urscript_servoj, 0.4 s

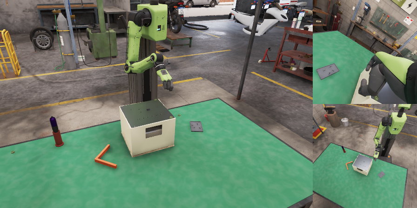R joints 0 14 123 -79 24, 487 -238 254, 17 1 -99, 94 -30 16, 16, tips 17 25 106, 17 69 107, 7 44 75, -10 40 66. Torso joints 849. Base. Camera 1371 -1067 846, -67 55 -49, 63 77 1
servoj([-0.0023, 0.2468, 2.1513, -1.3727, 0.4199])
rq_move(212)
set_thumb([0.017, 0.025, 0.106])
set_index([0.017, 0.069, 0.107])
set_middle([0.007, 0.044, 0.075])
set_ring([-0.010, 0.040, 0.066])
set_torso([0.849])
set_base([0.000, 0.000, 0.0000])

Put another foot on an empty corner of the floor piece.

servoj([0.0427, 0.1541, 2.1189, -1.3681, 0.3051])
rq_move(211)
set_base([0.000, 0.000, 0.1791])
